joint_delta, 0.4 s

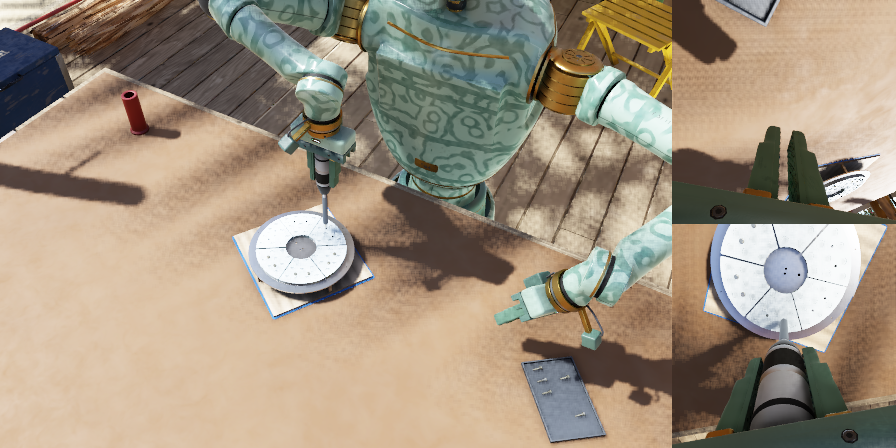R joints 134 29 -108 112 140 -93 104, 460 -97 190, 0 1 -100, 1 -100 -1, 33. L joints 109 73 -107 103 -82 69 53, 506 308 77, 9 -53 -84, 79 -48 39, 9. Torso joints 200. Base. Camera 1157 340 976, -57 -34 -75, -51 86 0

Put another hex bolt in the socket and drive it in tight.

R501500500500501500500490 L521493487482429546674501
